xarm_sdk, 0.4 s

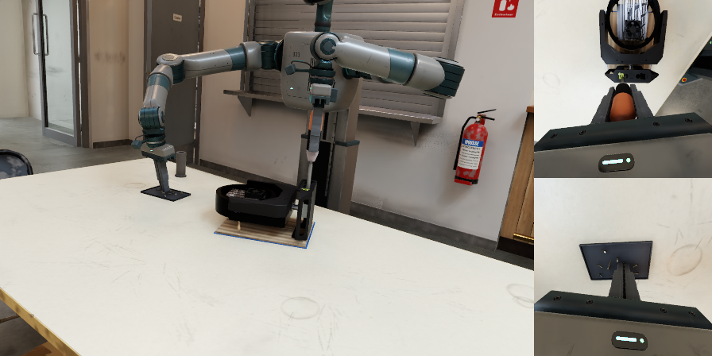R 630 -231 18, -23 2 -97, -4 -100 -1, 2. L 597 334 269, 0 -1 -100, -83 -55 0, 35. Base. Camera 1597 917 475, -78 -57 -26, -60 79 8
right.set_servo_cartesian([630.3, -230.8, 17.6, -179.5, 13.1, -2.1])
right.set_gripper_position(10)
left.set_servo_cartesian([596.7, 334.2, 268.9, 179.8, -0.5, -56.4])
left.set_gripper_position(234)
base.move(0.0, 0.0, 0.0)

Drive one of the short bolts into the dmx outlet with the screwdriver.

right.set_servo_cartesian([630.7, -231.0, 18.1, -179.5, 13.1, -2.1])
right.set_gripper_position(0)
left.set_servo_cartesian([596.2, 334.1, 264.7, 179.4, -0.8, -56.6])
left.set_gripper_position(169)
